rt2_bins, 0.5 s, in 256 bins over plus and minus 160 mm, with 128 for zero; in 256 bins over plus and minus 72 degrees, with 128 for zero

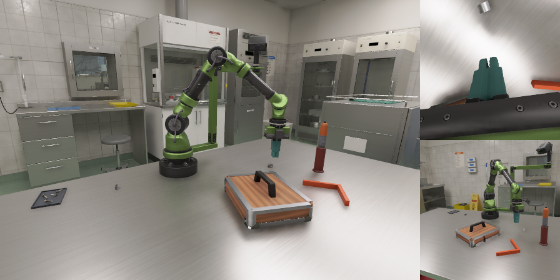R 273 319 89, 1 -1 -100, 63 77 0, 3. Camera 826 -476 386, -76 60 -25, 62 79 1

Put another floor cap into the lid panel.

0 108 153 96 128 128 144 238
